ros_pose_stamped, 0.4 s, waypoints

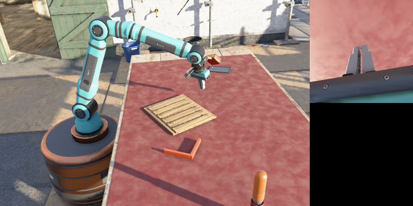R 830 -164 66, 17 17 -97, -73 69 -1, 6. Base. Camera 611 -1668 832, -4 87 -49, 100 0 -8
pose: {position: {x: 0.8303, y: -0.1643, z: 0.0663}, orientation: {x: -0.393, y: 0.911, z: 0.045, w: 0.114}}
gripper: {position: 0.0059}
base: {forward: 0.0000, left: 0.0000, turn_left: 0.000}

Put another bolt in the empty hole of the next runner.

pose: {position: {x: 0.7681, y: -0.2580, z: 0.0531}, orientation: {x: -0.387, y: 0.921, z: 0.009, w: 0.030}}
gripper: {position: 0.0004}
base: {forward: 0.0000, left: 0.0001, turn_left: 0.000}
